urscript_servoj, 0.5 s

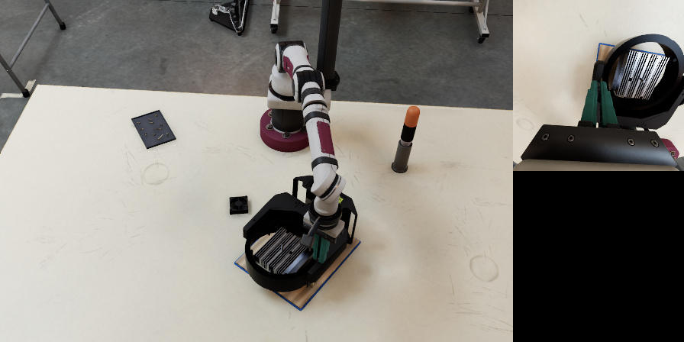R joints -10 61 40 -28 94 -167, 549 99 140, 0 0 -100, -51 -86 0, 5. Camera 1338 30 1267, -68 -6 -73, -9 100 0
servoj([-0.1773, 1.0668, 0.7025, -0.4860, 1.6386, -2.9211])
rq_move(240)

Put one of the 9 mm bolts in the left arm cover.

servoj([-0.1774, 1.0717, 0.7032, -0.4808, 1.6267, -2.9166])
rq_move(255)
